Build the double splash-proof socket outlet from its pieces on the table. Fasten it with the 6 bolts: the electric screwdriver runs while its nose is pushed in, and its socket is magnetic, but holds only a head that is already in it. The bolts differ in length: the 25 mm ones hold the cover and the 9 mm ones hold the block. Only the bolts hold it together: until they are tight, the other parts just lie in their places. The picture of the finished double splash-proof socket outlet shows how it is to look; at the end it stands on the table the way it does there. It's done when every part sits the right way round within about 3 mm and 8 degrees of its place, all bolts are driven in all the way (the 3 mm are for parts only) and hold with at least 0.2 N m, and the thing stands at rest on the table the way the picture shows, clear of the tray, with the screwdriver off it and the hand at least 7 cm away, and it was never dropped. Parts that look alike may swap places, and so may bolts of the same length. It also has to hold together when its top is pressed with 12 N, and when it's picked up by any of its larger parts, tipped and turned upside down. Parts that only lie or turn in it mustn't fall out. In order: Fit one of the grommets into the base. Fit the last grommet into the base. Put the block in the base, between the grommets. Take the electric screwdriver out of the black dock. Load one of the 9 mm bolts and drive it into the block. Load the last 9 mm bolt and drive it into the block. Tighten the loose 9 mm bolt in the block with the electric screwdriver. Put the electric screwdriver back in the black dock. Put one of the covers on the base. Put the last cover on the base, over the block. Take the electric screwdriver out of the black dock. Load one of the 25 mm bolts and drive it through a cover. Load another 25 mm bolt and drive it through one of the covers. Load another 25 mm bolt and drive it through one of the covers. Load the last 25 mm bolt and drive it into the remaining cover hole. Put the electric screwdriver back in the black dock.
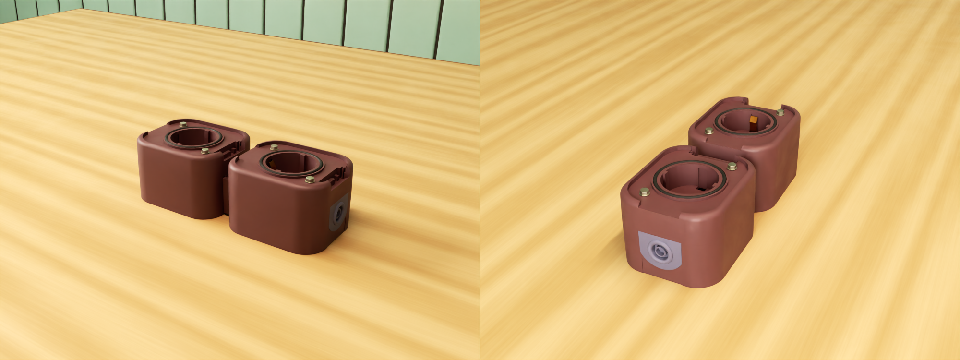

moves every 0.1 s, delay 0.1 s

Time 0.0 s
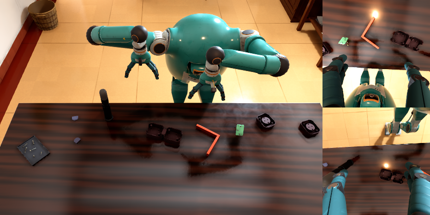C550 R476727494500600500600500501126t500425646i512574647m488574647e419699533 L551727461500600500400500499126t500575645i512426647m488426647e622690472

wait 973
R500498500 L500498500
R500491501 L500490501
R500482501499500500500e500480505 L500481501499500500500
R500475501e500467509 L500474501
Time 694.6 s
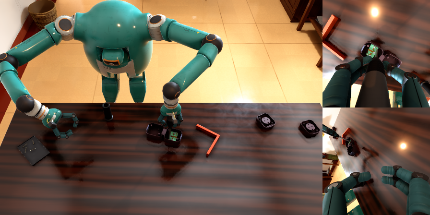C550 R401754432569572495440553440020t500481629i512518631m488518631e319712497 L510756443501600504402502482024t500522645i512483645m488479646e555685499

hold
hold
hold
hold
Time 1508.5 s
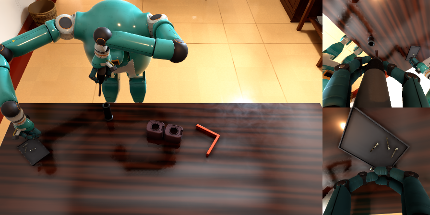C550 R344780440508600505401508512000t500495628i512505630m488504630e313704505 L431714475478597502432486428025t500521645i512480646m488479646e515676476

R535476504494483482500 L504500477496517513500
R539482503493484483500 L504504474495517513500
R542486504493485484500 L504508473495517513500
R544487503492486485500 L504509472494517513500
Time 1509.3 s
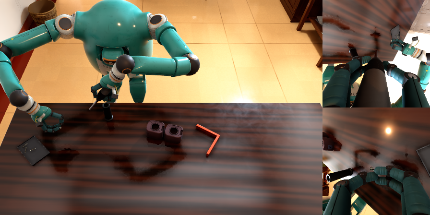C550 R381765444553585496421548461000t500495628i512505630m488504630e311706509 L434720451444582506419447475024t500521645i512480646m488479646e529696478

R541496505488489486500 L504512475490513512500
R532497504490491489500 L503510481492510510500i500513495
R520498503493494492500 L502504489494507507500
R510500502496497495500 L501502495
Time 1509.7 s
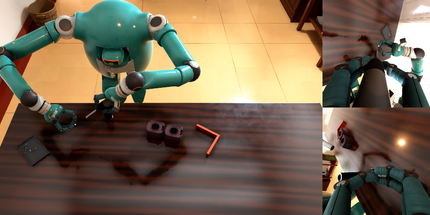C550 R397763445568573493438553442000t500495628i512505630m488504630e312711508 L435725442432573507427432496024t500521645i512480646m488479646e531706479

hold
hold
hold
hold
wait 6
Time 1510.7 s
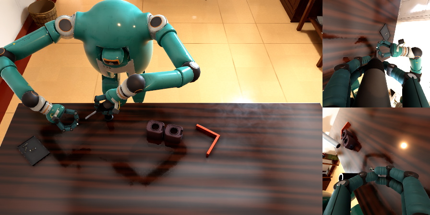C550 R399763446571571493440553440000t500495628i512505630m488504630e312713508 L435725441431572507428431498024t500521645i512480646m488479646e531708479

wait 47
L499500500499501500500
R499501500 L497502501497503500500
L494505501495506500500
R498502500501501501500 L490508502491509501500
R497502500 L488510502489511501500
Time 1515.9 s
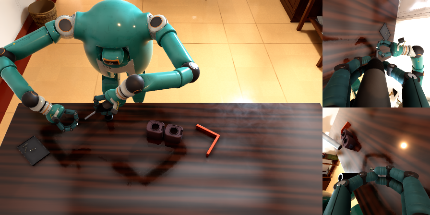C550 R398764446571571493440553440000t500495628i512505630m488504630e312713508 L433726441431572507428431504024t500521645i512480646m488479646e530708479

R497502500 L488512501488512501500
R497502500 L489511501489511501500
R498502500 L492508501492508501500
L495503501495505500500
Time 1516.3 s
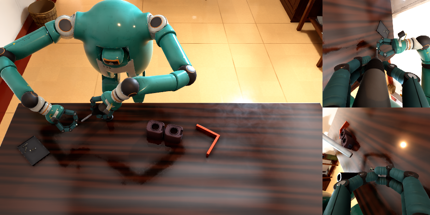C550 R397765446570571493439553441000t500495628i512505630m488504630e311713509 L428732441431572507432432528024t500521645i512480646m488479646e527712478

L498501500497502500500
hold
hold
hold
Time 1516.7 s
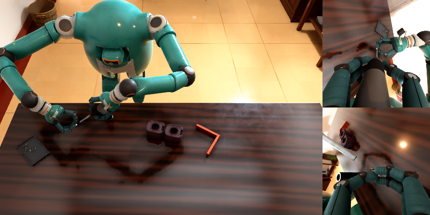C550 R397765446570571493439553441000t500495628i512505630m488504630e311713509 L427733442431572506434434535024t500521645i512480646m488479646e526713478

hold
hold
hold
hold
Lt500483494
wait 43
Lt500483493
hold
hold
hold
hold
hold
hold
hold
hold
hold
hold
hold
hold
R500499501
R502498501
R504496500500501500500
R506495500
R507494500
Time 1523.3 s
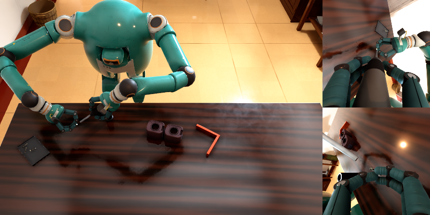C550 R398764446570571493439554441000t500495628i512505630m488504630e311713509 L427733442431572506434433534024t500521645i512480646m488478646e526713478

R508493501
R507493501
R505495500
R503498500
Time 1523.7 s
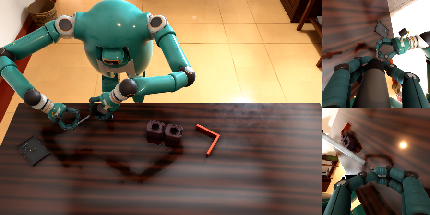C550 R401761446570571492439553442000t500495628i512505630m488504630e312712507 L427733442431572506434433534024t500521645i512480646m488478646e526713478

hold
R500499500
R500499500500501500500
R500499500
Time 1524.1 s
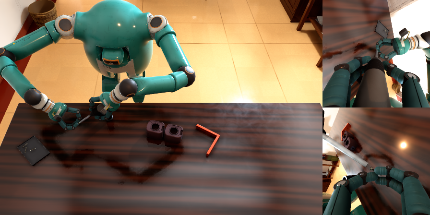C550 R402760446570571492439553442000t500495628i512505630m488504630e312712507 L427733442431572506434433534024t500521645i512480646m488478646e526713478

hold
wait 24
R501499500
R501499500500499499500
R502498500
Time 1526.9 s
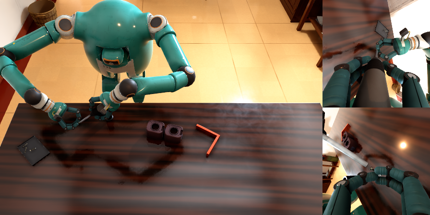C550 R402760446570571492438553442000t500495628i512505630m488504630e312711507 L427733442431572506434433534024t500521645i512480646m488478646e526713478

R502498499
R502497499
R502498500
R502498500
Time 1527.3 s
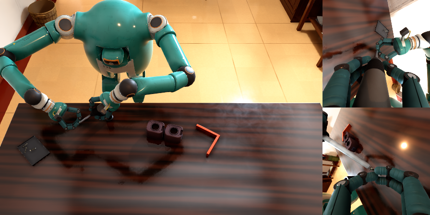C550 R403759445570571492439554442000t500495628i512505630m488504630e313712506 L427733442431572506434433534024t500521645i512480646m488478646e526713478

R502498500 L500499500502498500500
L500499500506495499500
R501499500 L500499500505495499500i500514495
R501499500i500498499m500498499 L500499501499501500500
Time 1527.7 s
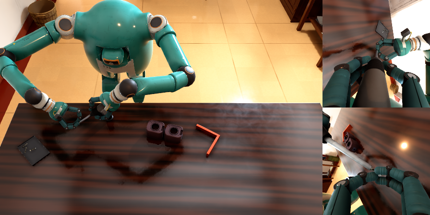C550 R403759445570571492439554442000t500495628i512505630m488504630e313711506 L427733442431572507432432529024t500521645i512480646m488478646e526713478

R501499500t500502499 L500499501493507501500
Rt500503498i500497499m500497499 L500499500490510501500
L500499500493507500500
R501499500t500502499i500498499m500499499 L500500500501499500500
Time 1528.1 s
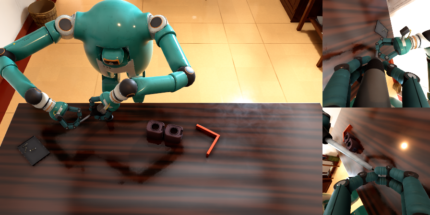C550 R404758445570571492439554442000t500495628i512505630m488504630e313711506 L427733442431572506435434539024t500521645i512480646m488478646e526713478

L500500500506494500500
hold
hold
hold
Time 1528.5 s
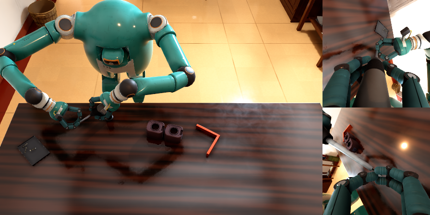C550 R404758445570571492439554442000t500495628i512505630m488504630e313711506 L427733442431572507434433534024t500521645i512480646m488478646e526713478

hold
hold
hold
hold
hold
hold
hold
hold
hold
hold
hold
hold
hold
hold
hold
hold
hold
hold
hold
hold
hold
hold
Lm500515496
hold
hold
Lm500515495
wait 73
R500501500i500498499m500498500
Rt500498500i500501500m500502500
Rt500491501i500508501m500508501 Lm500516494
Rt500487501i500513501m500513501
